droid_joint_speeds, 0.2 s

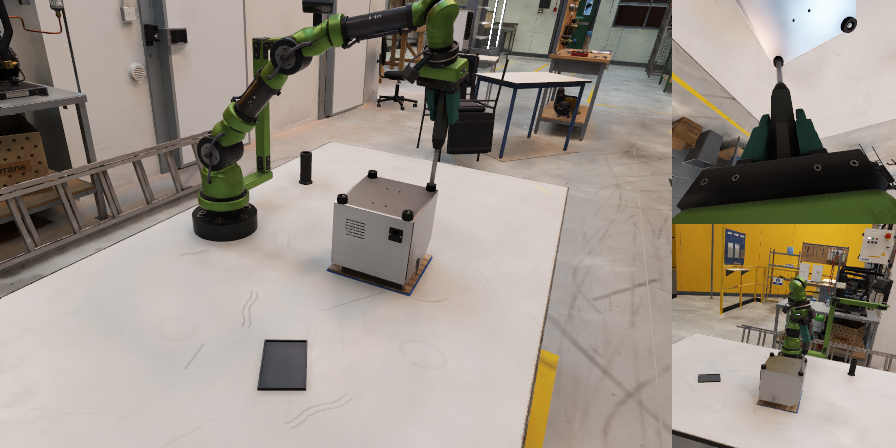R joints -5 34 7 42 -126 -115 156, 509 145 352, 9 35 -93, -97 25 0, 33. Camera 752 -830 563, -40 80 -45, 88 47 5

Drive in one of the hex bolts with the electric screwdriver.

[0.01, 0.01, 0.00, -0.02, 0.01, -0.02, 0.01, 0.99]
